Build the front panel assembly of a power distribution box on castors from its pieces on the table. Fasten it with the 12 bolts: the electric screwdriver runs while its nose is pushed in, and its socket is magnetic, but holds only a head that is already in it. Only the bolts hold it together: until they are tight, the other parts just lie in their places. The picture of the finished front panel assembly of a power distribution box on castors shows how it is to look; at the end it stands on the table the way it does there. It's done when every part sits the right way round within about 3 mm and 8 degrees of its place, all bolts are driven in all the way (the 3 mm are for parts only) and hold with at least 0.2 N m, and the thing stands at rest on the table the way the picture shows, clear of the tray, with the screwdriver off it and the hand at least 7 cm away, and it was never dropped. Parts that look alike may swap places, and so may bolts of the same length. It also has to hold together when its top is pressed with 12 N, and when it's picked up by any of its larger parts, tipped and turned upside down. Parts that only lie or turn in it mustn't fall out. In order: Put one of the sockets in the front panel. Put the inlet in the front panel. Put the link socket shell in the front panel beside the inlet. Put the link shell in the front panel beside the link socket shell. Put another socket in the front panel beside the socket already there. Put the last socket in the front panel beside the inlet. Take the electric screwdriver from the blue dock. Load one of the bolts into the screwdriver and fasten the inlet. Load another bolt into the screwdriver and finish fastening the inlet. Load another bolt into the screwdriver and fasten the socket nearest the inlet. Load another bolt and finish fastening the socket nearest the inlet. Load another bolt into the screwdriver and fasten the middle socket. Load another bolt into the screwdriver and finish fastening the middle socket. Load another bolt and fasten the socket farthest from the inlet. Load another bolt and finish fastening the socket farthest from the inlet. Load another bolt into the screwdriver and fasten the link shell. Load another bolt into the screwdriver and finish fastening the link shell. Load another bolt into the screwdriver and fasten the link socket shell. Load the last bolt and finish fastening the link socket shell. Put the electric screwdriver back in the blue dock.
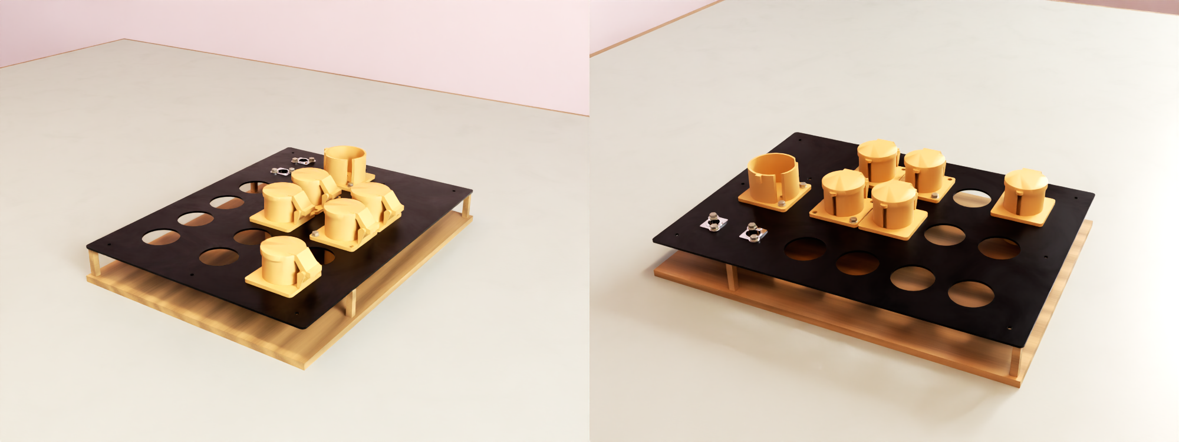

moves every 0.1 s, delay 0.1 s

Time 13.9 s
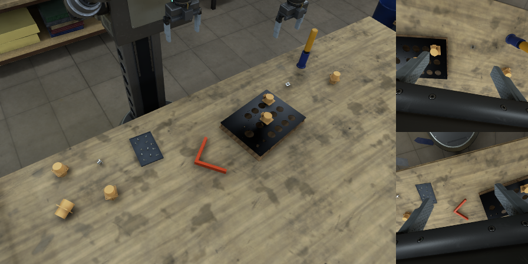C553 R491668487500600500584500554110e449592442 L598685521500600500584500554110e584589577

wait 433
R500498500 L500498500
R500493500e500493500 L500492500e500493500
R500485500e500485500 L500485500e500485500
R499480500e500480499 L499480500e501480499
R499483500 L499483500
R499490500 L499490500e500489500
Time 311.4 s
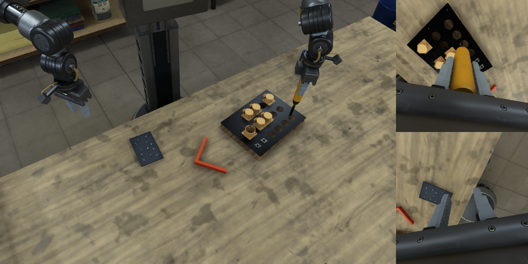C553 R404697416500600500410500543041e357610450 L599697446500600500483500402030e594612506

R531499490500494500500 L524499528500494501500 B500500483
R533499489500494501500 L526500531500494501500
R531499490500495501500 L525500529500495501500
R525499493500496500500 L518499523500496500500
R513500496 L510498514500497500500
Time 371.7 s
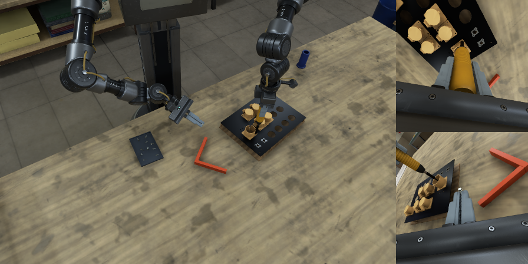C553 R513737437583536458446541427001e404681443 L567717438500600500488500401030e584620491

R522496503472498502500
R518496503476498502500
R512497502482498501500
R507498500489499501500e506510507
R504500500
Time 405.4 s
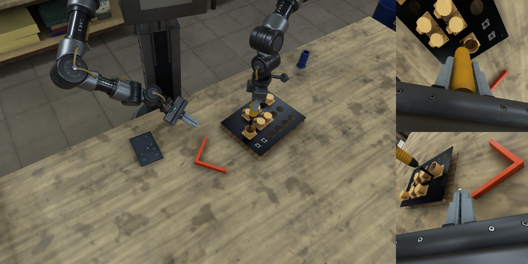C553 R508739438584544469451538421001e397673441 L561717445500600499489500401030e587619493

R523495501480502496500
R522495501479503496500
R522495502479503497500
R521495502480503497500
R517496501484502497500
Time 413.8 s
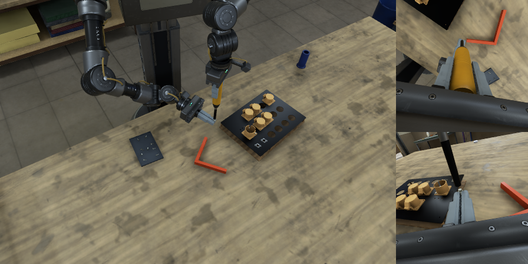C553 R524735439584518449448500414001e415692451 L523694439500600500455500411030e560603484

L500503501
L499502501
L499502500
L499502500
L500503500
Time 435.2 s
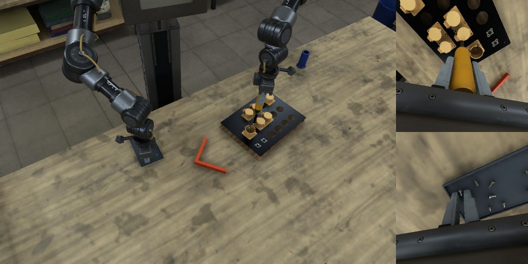C553 R456760409500600500475500597009e411659435 L567713450500600500488500401030e593616499

L500501501
hold
L499500501
hold
hold
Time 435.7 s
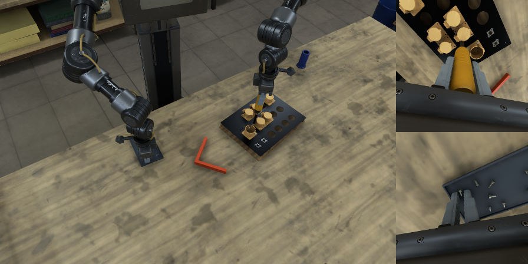C553 R456760409500600500475500597009e411659435 L567714451500600500488500401030e593617499

hold
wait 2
R500502500500500500491 L500500500
L500502500
L500503500
L500504500
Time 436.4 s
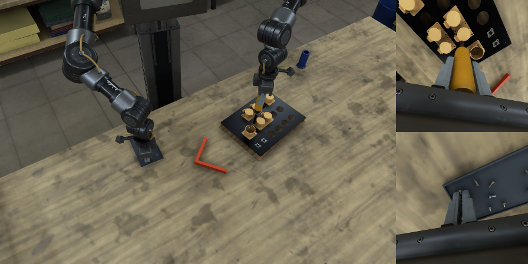C553 R456760409500600500475500597002e411659435 L567715450500600500488500401030e593617499

hold
hold
L500503500
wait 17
R499501500
R499496500 L500504501
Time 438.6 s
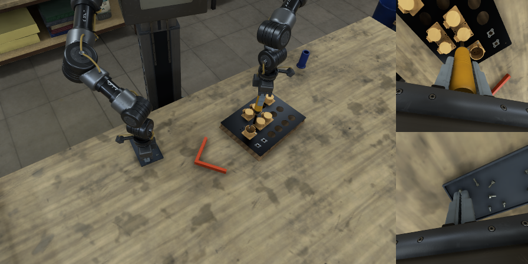C553 R456760409500600500475500597001e411659435 L567715450500600500488500401030e593618499

R500489500 L500505501
R502479500499499499500 L500505501
R504474501499496498500 L500505501
R508476502497490496500 Le499501499
R512483504495484494500e486485497 L500505501
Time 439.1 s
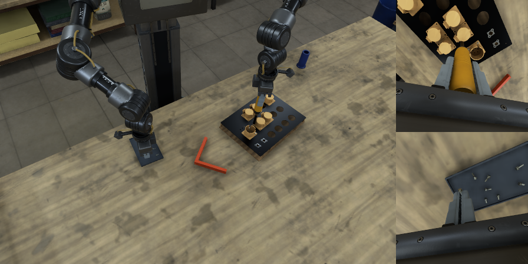C553 R457752409502600498471502596001e408654434 L567716450500600500488500401030e593618499

R515490506493481492500 L500505500
R516494507493480491500
R517497507493479491500
R517498506493479491500 L501505501
R517498507493479491500
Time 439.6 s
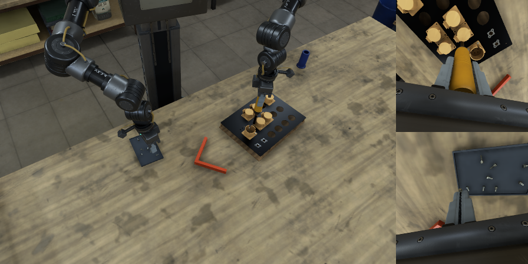C553 R464747413517598490443518580001e401650434 L567716450500600500488500401030e592618498

R518498507492479491500
R518498507492479492500 L500505500
R517498508492479492500
R518497508491480492500e491502501
R518498508490480491500 L500505501
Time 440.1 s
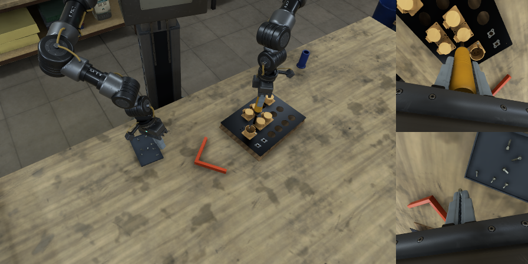C553 R473746416535593486422537551001e396652435 L567716450500600500488500401030e592618498

R518497508489481491500
R518497508489481492500
R519496508488481492500
R519496508487482492500 L500505500
R519497509486483492500e496507502
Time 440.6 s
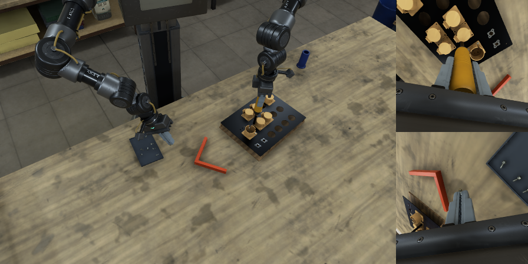C553 R482744420552584483417554515001e392655435 L567716450500600500488500401030e593618498

R519497510485484492500
R520496509484484492500 L501505501
R520496509483485492500
R520496509482486492500
R520496509482487492500 L500505500
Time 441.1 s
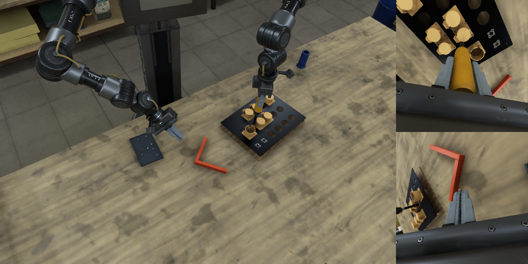C553 R492743425567571478426563477001e391659437 L567717450500600500488500401030e593619498

R521495509481488493500
R521495509480488493500
R521496510479489494500e510516504
R522496510479491494500
R523495510478493495500
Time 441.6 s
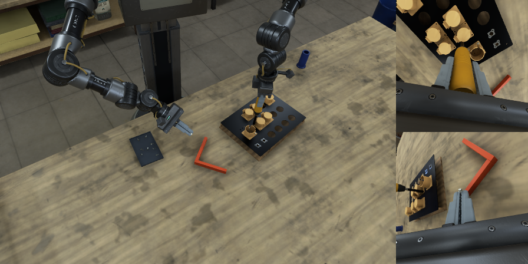C553 R502740429579554472441556442001e393667439 L567717450500600500489500401030e592619498

R523495510478494496500
R523495510477496497500
R522496510477498498500
R522496510476499498500
R522495510476500498500e528524513
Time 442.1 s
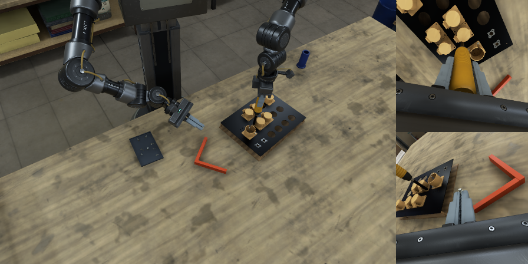C553 R513738434584537460448532421001e402678442 L567717450500600500488500401030e592619498

R522495510476500498500e528527517
R521495510478501499500e522531521
R516496508483501499500
R510497505488501499500
R505499502
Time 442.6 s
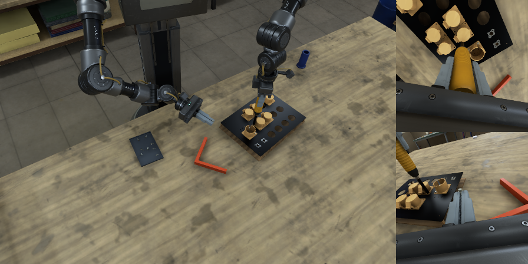C553 R522735439584520450448503415001e413691450 L567717450500600500488500401030e592619498

R503501500498500500500
hold
R501500499
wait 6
L500504501
L500501501
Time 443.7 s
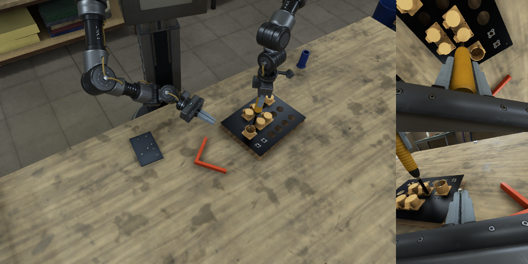C553 R523735439584518449448500415001e415692451 L567717450500600500488500401030e592619498

L500498501
L500495500
L500492500
L499484500
L496475500
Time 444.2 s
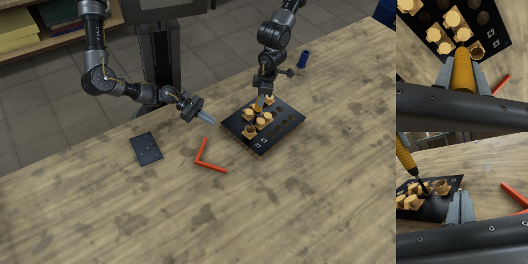C553 R524735439584518449448500415001e415692451 L567715450500600500488500401030e593618499

L492468500e495478503
L485466497
L471470492
R500500500 L457478488
L448482486
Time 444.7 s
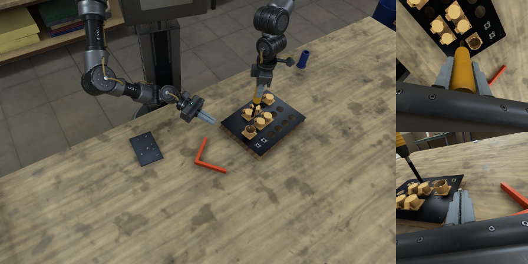C553 R524735439584518449448500415001e415692451 L561701449500600500488500401030e589609499

L446483485e463489478
L446483485
L448483486
L452485488
L459487490
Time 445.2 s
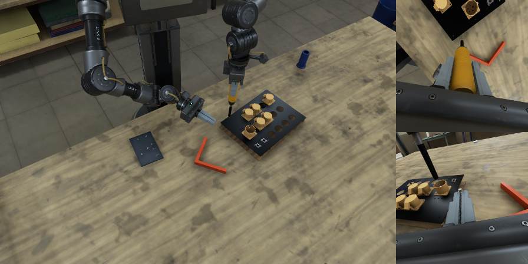C553 R524735439584518449448500415001e415692451 L535693442500600500488500401030e571604488

L471491493
L484494496
L494497498
hold
L500499500
